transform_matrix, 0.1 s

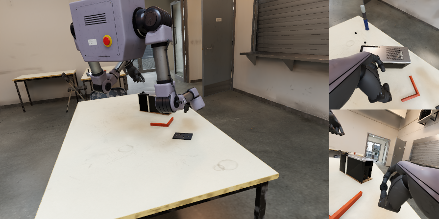R 461 -138 117, 28 59 -76, 86 19 47, 8, tips 15 29 108, 22 59 109, 5 45 63, -12 43 56, -28 40 51. L 484 214 283, -27 -59 -76, -87 -19 46, 20, tips 15 -22 109, 23 -70 110, 5 -44 74, -11 -40 66, -27 -38 59. Base. Camera -776 -701 591, 82 48 -33, 48 -87 -7
right matrix: -0.421 0.862 0.281 0.461 0.786 0.192 0.588 -0.138 0.453 0.468 -0.759 0.117; gripper: 0.008; thumb: 0.015 0.029 0.108; index: 0.022 0.059 0.109; middle: 0.005 0.045 0.063; ring: -0.012 0.043 0.056; little: -0.028 0.040 0.051
left matrix: 0.418 -0.866 -0.272 0.484 -0.781 -0.191 -0.594 0.214 0.463 0.461 -0.757 0.283; gripper: 0.020; thumb: 0.015 -0.022 0.109; index: 0.023 -0.070 0.110; middle: 0.005 -0.044 0.074; ring: -0.011 -0.040 0.066; little: -0.027 -0.038 0.059
base: 0.000 0.000 0.000

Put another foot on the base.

right matrix: -0.496 0.826 0.269 0.468 0.681 0.177 0.711 -0.106 0.540 0.535 -0.650 0.140; gripper: 0.000; thumb: 0.016 0.037 0.105; index: 0.021 0.050 0.105; little: -0.027 0.040 0.051
left matrix: 0.504 -0.824 -0.260 0.485 -0.676 -0.188 -0.713 0.189 0.538 0.534 -0.651 0.273; thumb: 0.016 -0.022 0.109; little: -0.027 -0.037 0.059
